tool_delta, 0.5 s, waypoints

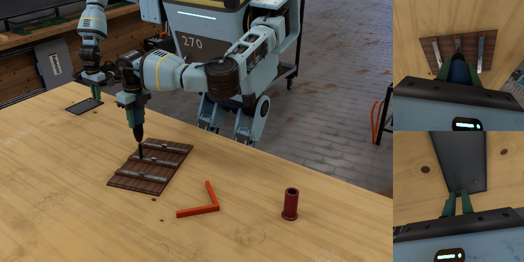R -482 801 1735, 0 100 0, -78 0 62, 15. L -223 670 1239, -1 100 1, 63 0 77, 35. Base. Camera 836, -2 50 87, 100 3 0

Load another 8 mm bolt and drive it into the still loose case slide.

R500500500500500500500 L500500499500500500465
